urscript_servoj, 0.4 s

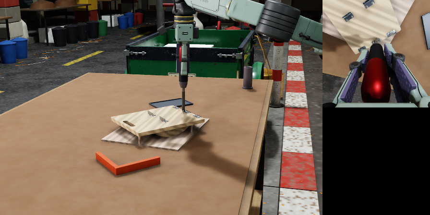R joints -62 105 78 98 74 99 -57, 717 95 193, 2 0 -100, 31 -95 0, 29. Torso joints 610. Base. Camera 386 1511 483, 27 -92 -28, -96 -27 -2
servoj([-1.0862, 1.8311, 1.3534, 1.7127, 1.2886, 1.7307, -0.9904])
rq_move(193)
set_torso([0.610])
set_base([0.000, 0.000, 0.0000])

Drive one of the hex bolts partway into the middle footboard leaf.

servoj([-1.0827, 1.8322, 1.3540, 1.7141, 1.2873, 1.7301, -0.9950])
rq_move(223)
set_base([0.000, 0.000, -0.0001])
